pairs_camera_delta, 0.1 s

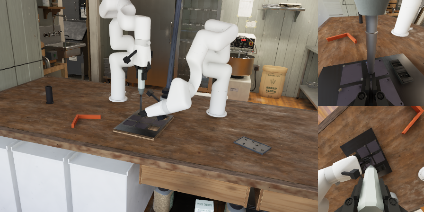R -89 -161 1368, -4 94 34, -66 -28 70, 34. L -77 38 1425, -76 23 61, 55 -27 79, 2. Camera 604, 5 -94 -35

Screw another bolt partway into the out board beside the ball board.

R: position x=-2 y=+0 z=-1 rotation rx=+0.2 ry=+0.0 rz=+0.1 grip=-34 | L: position x=+0 y=-1 z=-1 rotation rx=+0.0 ry=-0.1 rz=+0.1 grip=-2
